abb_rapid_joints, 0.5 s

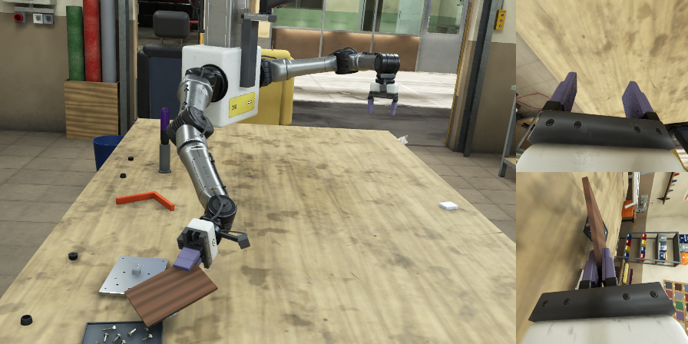R joints 76 64 -120 33 36 -44 19, 441 -929 81, 6 -94 -34, 2 -34 94, 6. L joints 101 42 -91 94 98 -95 142, 560 224 252, 1 0 -100, -100 0 -1, 74. Torso joints 234. Base. Camera 998 -1805 633, -40 87 -31, 90 43 6
T_ROB_R: MoveAbsJ [75.9,64.4,-120.5,32.7,36.4,-43.5,18.6], vmax, fine, tool0;
T_ROB_R: g_MoveTo 5.6;
T_ROB_L: MoveAbsJ [101.2,41.8,-91.5,93.6,97.9,-95.2,142.1], vmax, fine, tool0;
T_ROB_L: g_MoveTo 74.0;
Set_torso [233.6];
Set_base [0.0,0.0,0.0];

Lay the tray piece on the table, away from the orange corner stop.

T_ROB_R: MoveAbsJ [72.2,62.0,-119.7,28.1,37.9,-41.3,19.2], vmax, fine, tool0;
T_ROB_R: g_MoveTo 0.1;
T_ROB_L: MoveAbsJ [101.2,41.8,-91.5,93.6,98.0,-95.2,142.1], vmax, fine, tool0;
Set_base [0.1,0.0,0.0];
